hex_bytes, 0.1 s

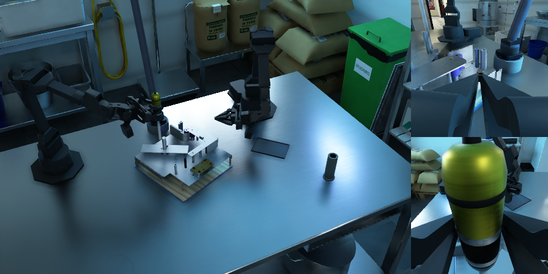R -195 1020 1458, 77 30 55, 59 -1 -81, 34. L 33 1169 1578, -98 19 5, 7 6 100, 2. Camera 1308, -1 63 78, 100 1 0

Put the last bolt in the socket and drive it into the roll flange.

8A58078118017F17DF8E78287E68128288367BCFFF
